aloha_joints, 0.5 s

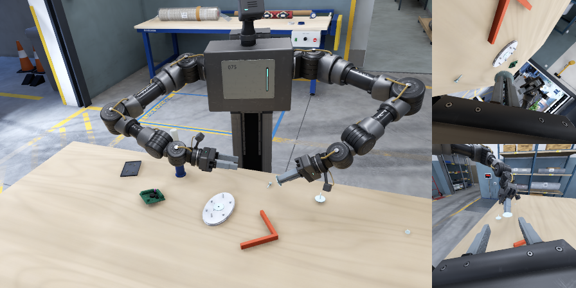R joints 68 46 -91 112 -10 20 -130, 469 -37 200, -1 98 -18, 97 5 23, 61. L joints 84 52 -109 110 -16 23 -3, 481 132 142, 0 -88 -48, 43 -43 79, 5. Torso joints 692. Base. Camera 1415 72 865, -84 -15 -52, -13 99 -7
[1.461, 0.913, -1.906, 1.915, -0.284, 0.394, -0.058, 0.05, 1.190, 0.801, -1.583, 1.954, -0.173, 0.355, -2.264, 0.55, 0.692, 0.000, 0.000, 0.000]

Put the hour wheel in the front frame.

[1.188, 0.753, -1.794, 1.864, 0.119, 0.434, -0.421, 0.00, 1.020, 0.774, -1.547, 1.850, -0.023, 0.494, -2.198, 0.55, 0.699, 0.000, 0.000, -0.001]
